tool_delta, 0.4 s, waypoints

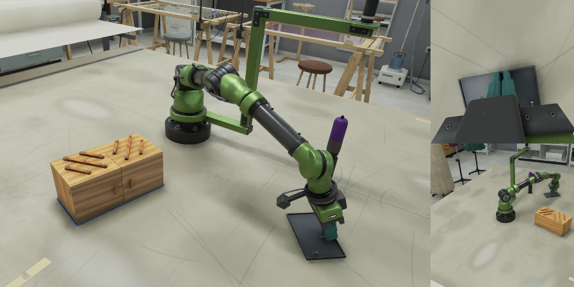R 316 569 572, 38 92 4, 12 0 -99, 6. Camera 1348, 3 51 86, 100 -6 0

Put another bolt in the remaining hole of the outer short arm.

R502498486492500520501
